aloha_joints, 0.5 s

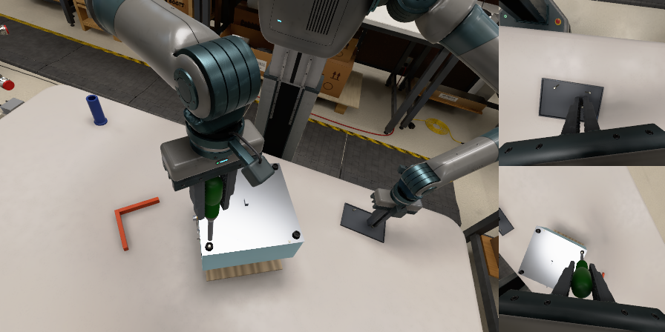R joints 92 11 -86 70 -90 94 11, 702 -17 380, 0 0 -100, 74 -67 0, 35. L joints 34 73 -81 116 53 -60 -113, 347 430 15, -3 -1 -100, -24 97 0, 8. Torso joints 841. Base. Camera 932 75 805, -62 -11 -77, -32 94 13
[0.595, 1.267, -1.421, 2.031, 0.925, -1.041, -1.976, 0.06, 1.607, 0.192, -1.504, 1.224, -1.567, 1.649, 0.191, 0.27, 0.841, 0.000, 0.000, 0.000]

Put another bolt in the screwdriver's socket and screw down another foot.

[0.594, 1.265, -1.422, 2.028, 0.926, -1.040, -1.978, 0.00, 1.609, 0.191, -1.505, 1.225, -1.569, 1.651, 0.194, 0.19, 0.841, 0.000, 0.000, 0.000]
